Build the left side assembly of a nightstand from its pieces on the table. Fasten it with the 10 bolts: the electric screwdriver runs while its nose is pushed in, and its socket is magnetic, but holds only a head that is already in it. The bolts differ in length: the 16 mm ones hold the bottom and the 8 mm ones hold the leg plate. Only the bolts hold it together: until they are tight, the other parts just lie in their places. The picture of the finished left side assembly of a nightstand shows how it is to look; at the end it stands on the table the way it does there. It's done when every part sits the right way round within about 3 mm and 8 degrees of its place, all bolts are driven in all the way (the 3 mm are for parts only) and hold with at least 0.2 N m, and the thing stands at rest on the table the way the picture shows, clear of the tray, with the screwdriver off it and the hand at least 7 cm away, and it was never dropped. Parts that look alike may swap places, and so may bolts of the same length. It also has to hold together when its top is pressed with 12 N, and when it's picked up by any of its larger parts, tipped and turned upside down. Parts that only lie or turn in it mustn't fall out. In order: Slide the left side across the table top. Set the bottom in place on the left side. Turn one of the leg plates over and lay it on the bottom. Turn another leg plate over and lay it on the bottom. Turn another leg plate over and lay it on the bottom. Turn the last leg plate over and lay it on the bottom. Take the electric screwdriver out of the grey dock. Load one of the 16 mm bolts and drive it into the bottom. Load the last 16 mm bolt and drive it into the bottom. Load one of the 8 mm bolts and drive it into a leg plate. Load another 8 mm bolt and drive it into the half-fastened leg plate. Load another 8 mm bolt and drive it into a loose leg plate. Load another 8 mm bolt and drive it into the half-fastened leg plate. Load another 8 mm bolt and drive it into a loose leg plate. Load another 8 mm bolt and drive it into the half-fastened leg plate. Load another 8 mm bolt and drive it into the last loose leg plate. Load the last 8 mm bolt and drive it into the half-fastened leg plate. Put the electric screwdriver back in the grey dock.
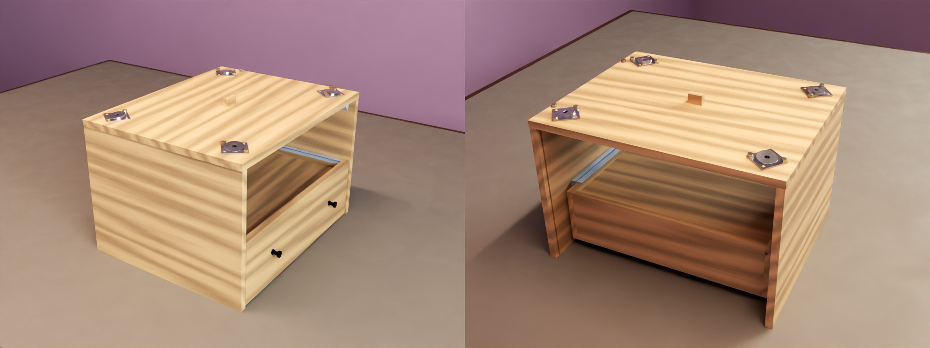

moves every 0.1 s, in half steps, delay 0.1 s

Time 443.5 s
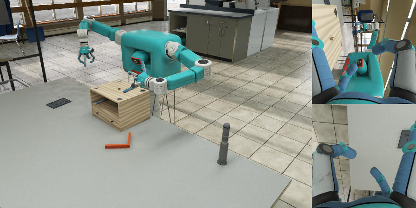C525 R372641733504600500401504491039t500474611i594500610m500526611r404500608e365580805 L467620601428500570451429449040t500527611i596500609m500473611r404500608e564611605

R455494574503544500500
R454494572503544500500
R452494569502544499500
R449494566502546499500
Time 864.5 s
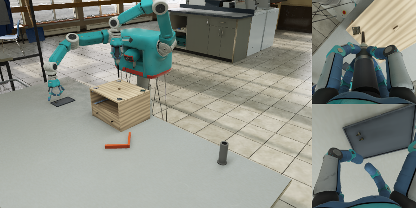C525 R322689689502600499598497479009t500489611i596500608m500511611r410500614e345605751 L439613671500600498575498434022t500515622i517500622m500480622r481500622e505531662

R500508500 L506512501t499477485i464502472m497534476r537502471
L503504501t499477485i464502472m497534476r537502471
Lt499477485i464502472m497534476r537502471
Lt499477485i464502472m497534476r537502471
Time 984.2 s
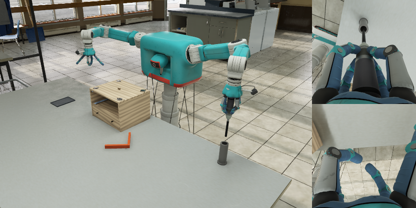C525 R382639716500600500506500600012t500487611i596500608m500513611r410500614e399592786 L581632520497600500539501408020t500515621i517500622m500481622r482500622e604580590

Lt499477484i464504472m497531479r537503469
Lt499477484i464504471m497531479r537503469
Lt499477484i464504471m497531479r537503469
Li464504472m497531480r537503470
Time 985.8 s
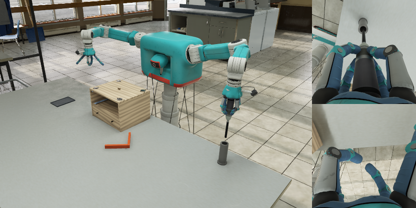C525 R382639716500600500506500600012t500487611i596500608m500513611r410500614e399592786 L582633520497600499539500408020t500515621i517500622m500481622r482500622e604580590

L500526503i464504471m497531479r537504469
L501536502i464504471m497531479r537504469
L501546502i464504472m497530480r537504470
L501554502i464504472m497530480r537504470
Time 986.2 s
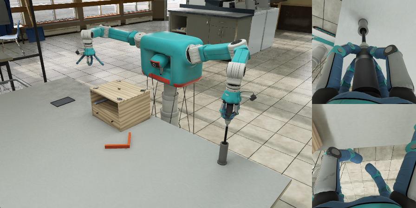C525 R382639716500600500506500600012t500487611i596500608m500513611r410500614e399592786 L581639520497600499539500408020t500515621i517500622m500481622r482500622e605581590

L501556502i464504471m498530479r537504469
L501558502i464504471m498530479r537504469
L500554503i464504472m498530480r537504470
L500548503i464504472m498530480r537504470
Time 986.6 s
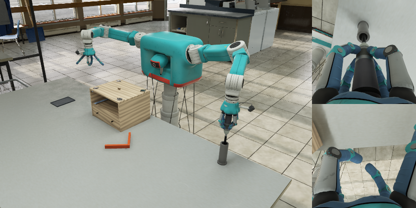C525 R382639716500600500506500600012t500487611i596500608m500513611r410500614e399592786 L581653520497600499539500408020t500515621i517500622m500481622r482500622e604584588

L501538502i464504472m498530480r537504470
L501526502i464504471m498530479r537504469
L501516502i464504471m498530479r537504469
L500512500i464504472m498530480r537504470
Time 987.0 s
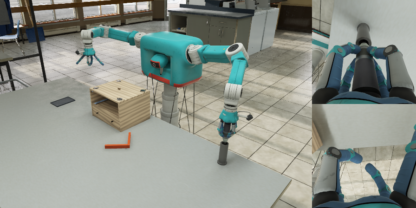C525 R382639716500600500506500600012t500487611i596500608m500513611r410500614e399592786 L581663520497600499539501408020t500515621i517500622m500481622r482500622e602586587

L500510500i464504472m498530480r537504470
L501510502i464504471m498530479r537504469
L501506502i464504471m498530479r537504469
L501502502i464504472m498530480r537504470
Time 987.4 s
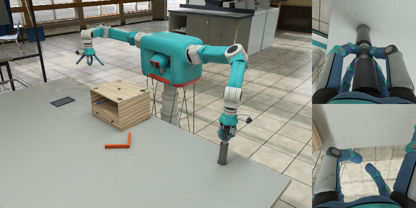C525 R382639716500600500506500600012t500487611i596500608m500513611r410500614e399592786 L581667520497600499539500408020t500515621i517500622m500481622r482500622e601587586

L500500500i464504472m498530480r537504470
Li464504472m498530480r537504470
Li464504471m498530479r537504469
Li464504471m498530479r537504469
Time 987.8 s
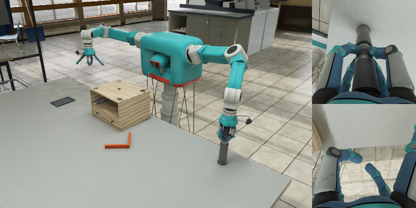C525 R382639716500600500506500600012t500487611i596500608m500513611r410500614e399592786 L581668520497600499539501408020t500515621i517500622m500481622r482500622e601587586

Li464504472m498530480r537504470
Li464504472m498530480r537504470
Li464504472m498530480r537504470
L502498499t500487494i479502489m499517492r522502488
Lt500501500i499500500m500501500r501500500
Lt500501500i501500500m500499500r499500500
L502498499t500502500i502500500m500498500r498500500
Lt500503499i503500499m500497499r498500499
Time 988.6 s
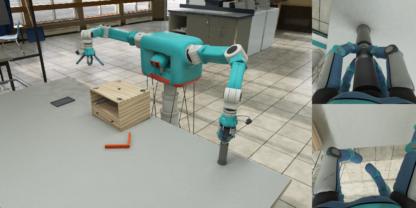C525 R382639716500600500506500600012t500487611i596500608m500513611r410500614e399592786 L581668520497600499539501408024t500517622i519500623m500479623r479500623e601588586

Lt500509500i509500500m500492500r493500500
Lt500518501i517500500m500481500r484500500
Lt500524501i523500500m500476501r477500500
Lt500519501i519500500m500482501r481500500
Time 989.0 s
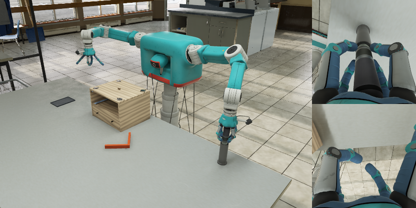C525 R382639716500600500506500600012t500487611i596500608m500513611r410500614e399592786 L581668520497600499539500408042t500527622i527500623m500471622r472500623e601588586

hold
Lt500505500
hold
hold
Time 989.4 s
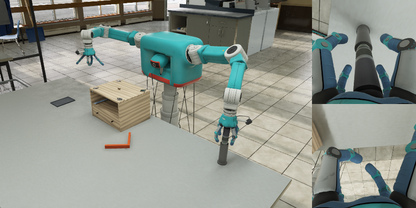C525 R382639716500600500506500600012t500487611i596500608m500513611r410500614e399592786 L581668520497600499539500408079t500546623i546500623m500454623r454500623e601588586

hold
hold
hold
hold
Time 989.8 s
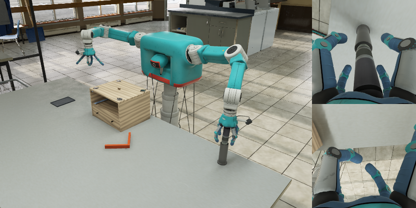C525 R382639716500600500506500600012t500487611i596500608m500513611r410500614e399592786 L581668520497600499539500408080t500547623i546500623m500453623r454500623e601588586

hold
hold
L501494502
L501490502
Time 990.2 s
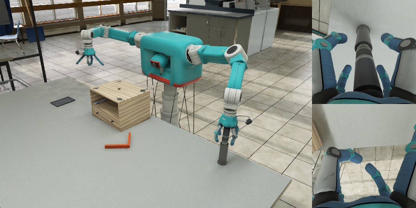C525 R382639716500600500506500600012t500487611i596500608m500513611r410500614e399592786 L581668520497600499539500408080t500547623i546500623m500453623r454500623e601588586

L501480502
L501470502
L501454502
L501438502
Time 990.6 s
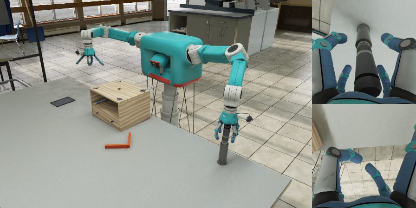C525 R382639716500600500506500600012t500487611i596500608m500513611r410500614e399592786 L581663520497600499539500408080t500547623i546500623m500453623r454500623e602586586

L500424500
L501414502
L501414502
L501420502
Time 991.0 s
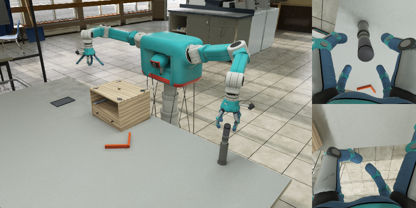C525 R382639716500600500506500600012t500487611i596500608m500513611r410500614e399592786 L581649520497600499539500408080t500547623i546500623m500453623r454500623e605583589

L500438500
L500458500
L501476502
hold
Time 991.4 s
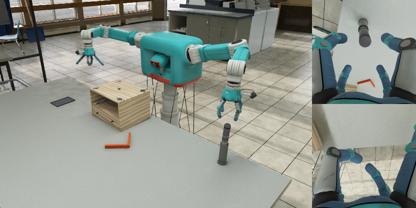C525 R382639716500600500506500600012t500487611i596500608m500513611r410500614e399592786 L581636520497600499539500408080t500547623i546500623m500453623r454500623e605581590

hold
hold
hold
hold
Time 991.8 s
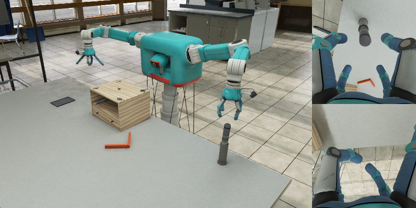C525 R382639716500600500506500600012t500487611i596500608m500513611r410500614e399592786 L581635521497600499539500408080t500547623i546500623m500453623r454500623e605581590

hold
hold
hold
hold
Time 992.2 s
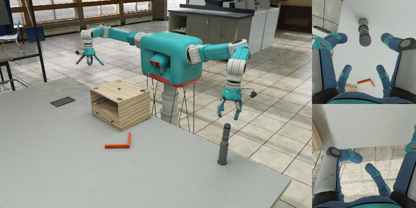C525 R382639716500600500506500600012t500487611i596500608m500513611r410500614e399592786 L581635521497600499539500408080t500547623i546500623m500453623r454500623e605581590

hold
hold
hold
hold
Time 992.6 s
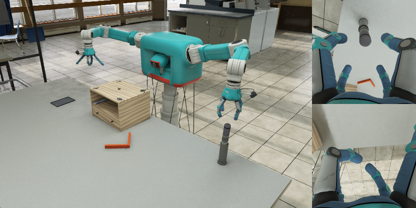C525 R382639716500600500506500600012t500487611i596500608m500513611r410500614e399592786 L581635521497600499539500408080t500547623i546500623m500453623r454500623e605581590

hold
hold
hold
hold
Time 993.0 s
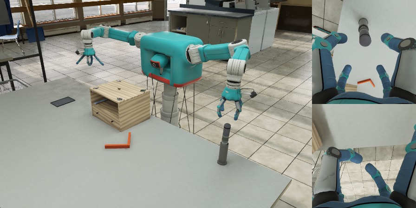C525 R382639716500600500506500600012t500487611i596500608m500513611r410500614e399592786 L581635521497600499539500408080t500547623i546500623m500453623r454500623e605581590

hold
hold
hold
hold
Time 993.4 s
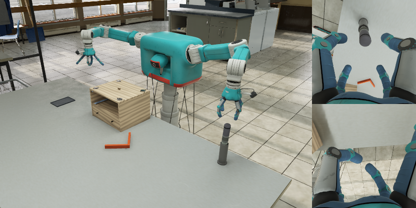C525 R382639716500600500506500600012t500487611i596500608m500513611r410500614e399592786 L581635521497600499539500408080t500547623i546500623m500453623r454500623e605581590

hold
hold
hold
hold
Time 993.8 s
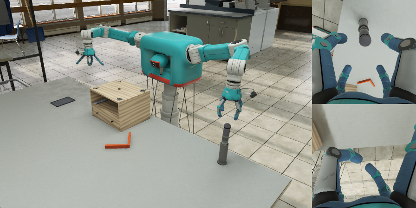C525 R382639716500600500506500600012t500487611i596500608m500513611r410500614e399592786 L581635521497600499539500408080t500547623i546500623m500453623r454500623e605581590

hold
hold
hold
hold
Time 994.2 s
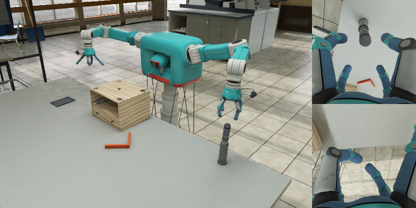C525 R382639716500600500506500600012t500487611i596500608m500513611r410500614e399592786 L581635521497600499539500408080t500547623i546500623m500453623r454500623e605581590

hold
hold
hold
hold
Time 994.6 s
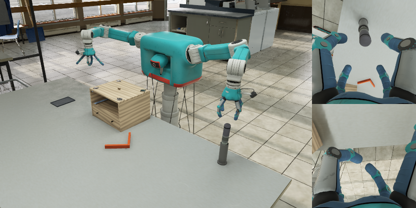C525 R382639716500600500506500600012t500487611i596500608m500513611r410500614e399592786 L581635521497600499539500408080t500547623i546500623m500453623r454500623e605581590

hold
hold
hold
hold
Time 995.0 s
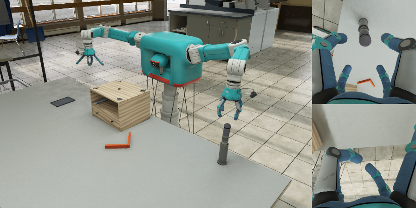C525 R382639716500600500506500600012t500487611i596500608m500513611r410500614e399592786 L581635521497600499539500408080t500547623i546500623m500453623r454500623e605581590

hold
hold
hold
hold
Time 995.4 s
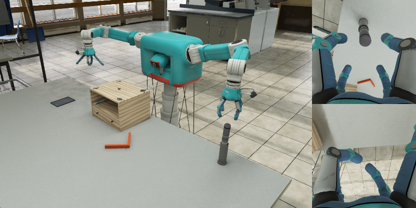C525 R382639716500600500506500600012t500487611i596500608m500513611r410500614e399592786 L581635521497600499539500408080t500547623i546500623m500453623r454500623e605581590

hold
hold
hold
hold
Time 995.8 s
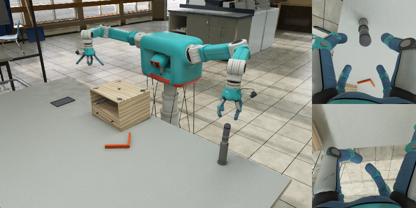C525 R382639716500600500506500600012t500487611i596500608m500513611r410500614e399592786 L581635521497600499539500408080t500547623i546500623m500453623r454500623e605581590

hold
hold
hold
hold
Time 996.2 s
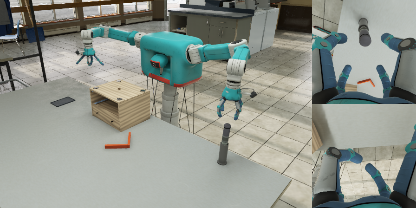C525 R382639716500600500506500600012t500487611i596500608m500513611r410500614e399592786 L581635521497600499539500408080t500547623i546500623m500453623r454500623e605581590

done
